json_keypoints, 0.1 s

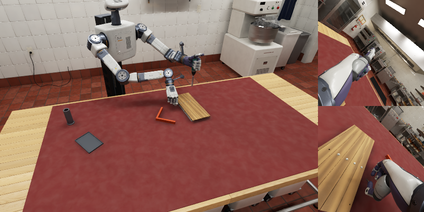R 677 -12 12, 1 -1 -100, 86 -50 1, 8, tips 17 30 106, 18 64 108, 6 43 74, -10 40 66, -22 39 59. L 783 44 334, 60 -80 5, -79 -60 -7, 0, tips 66 -95 79, 22 -44 77, 5 -41 75, -11 -39 74, -29 -45 76. Base. Camera 1396 -901 833, -56 57 -59, 72 70 0
{"right": {"points": [676.3, -10.9, 132.3, 664.7, -4.6, 12.2, 689.3, -18.9, 12.4], "thumb": [17.3, 30.3, 106.0], "index": [17.7, 64.0, 108.0], "middle": [6.2, 43.4, 73.9], "ring": [-10.3, 40.0, 65.8], "little": [-21.6, 39.3, 59.5]}, "left": {"points": [710.6, 139.3, 328.2, 775.0, 37.7, 333.3, 790.9, 49.8, 334.8], "thumb": [65.7, -94.8, 79.4], "index": [21.6, -43.9, 76.6], "middle": [4.6, -41.4, 75.4], "ring": [-11.1, -38.7, 74.2], "little": [-28.7, -44.7, 75.6]}, "base": [0.0, 0.0, 0.000]}

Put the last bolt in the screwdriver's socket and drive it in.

{"right": {"points": [676.4, -11.0, 122.3, 664.6, -4.5, 2.2, 689.5, -19.0, 2.4], "thumb": [17.2, 30.1, 106.1], "index": [17.7, 64.5, 107.2], "middle": [5.9, 43.5, 74.1], "ring": [-10.4, 39.9, 65.8], "little": [-21.4, 39.3, 59.5]}, "left": {"points": [710.5, 139.6, 329.1, 774.9, 37.9, 333.6, 790.7, 50.0, 335.0], "thumb": [64.0, -95.7, 79.8], "index": [22.2, -44.8, 73.2], "middle": [4.6, -42.6, 71.1], "ring": [-11.2, -39.8, 71.1], "little": [-28.7, -44.6, 74.6]}, "base": [-0.1, -0.2, 0.000]}
